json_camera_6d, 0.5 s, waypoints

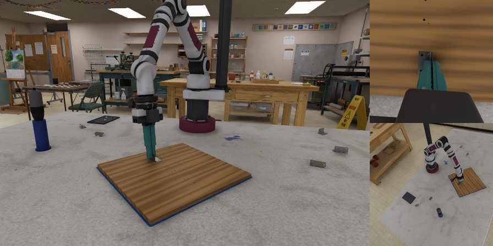R -101 92 675, 6 99 15, -79 14 -60, 1. Camera 295, 2 -97 -26
{"arm": {"position": [-0.101, 0.092, 0.675], "rotation": [0.615, 0.078, -0.784, -0.786, 0.142, -0.602], "gripper": 0.001}}

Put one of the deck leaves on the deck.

{"arm": {"position": [-0.101, 0.091, 0.674], "rotation": [0.616, 0.078, -0.784, -0.785, 0.141, -0.603], "gripper": 0.012}}
